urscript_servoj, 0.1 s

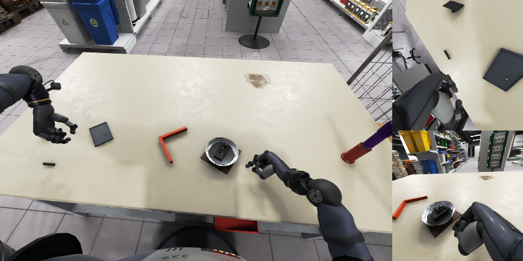R joints -24 26 3 130 50 -51 25, 393 -168 811, 11 68 -73, 99 -7 8, 0, tips 21 44 80, 17 47 124, 6 43 74, -10 40 66, -22 39 59. L joints 73 65 -82 62 101 -111 99, 433 470 870, -27 -78 -57, 49 -62 61, 9, tips 17 -29 106, 18 -64 108, 6 -43 74, -10 -40 66, -21 -39 59. Torso joints 656. Base. Camera 124 5 1360, 60 4 -80, 7 -100 0
servoj([-0.4103, 0.4551, 0.0600, 2.2644, 0.8774, -0.8821, 0.4437]) # right
rq_move(255) # right
set_thumb([0.021, 0.044, 0.080]) # right
set_index([0.017, 0.047, 0.124]) # right
set_middle([0.006, 0.043, 0.074]) # right
set_ring([-0.010, 0.040, 0.066]) # right
set_little([-0.022, 0.039, 0.059]) # right
servoj([1.2682, 1.1339, -1.4386, 1.0744, 1.7607, -1.9447, 1.7236]) # left
rq_move(231) # left
set_thumb([0.017, -0.029, 0.106]) # left
set_index([0.018, -0.064, 0.108]) # left
set_middle([0.006, -0.043, 0.074]) # left
set_ring([-0.010, -0.040, 0.066]) # left
set_little([-0.021, -0.039, 0.059]) # left
set_torso([0.656])
set_base([0.000, 0.000, 0.0000])

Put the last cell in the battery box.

servoj([-0.4087, 0.4558, 0.0619, 2.2694, 0.8756, -0.8874, 0.4489]) # right
set_index([0.017, 0.048, 0.125]) # right
servoj([1.3065, 1.1710, -1.5144, 1.0714, 1.7552, -1.9450, 1.9448]) # left
rq_move(230) # left
set_ring([-0.010, -0.040, 0.065]) # left
set_little([-0.022, -0.039, 0.059]) # left
set_torso([0.654])
set_base([0.000, 0.000, -0.0001])
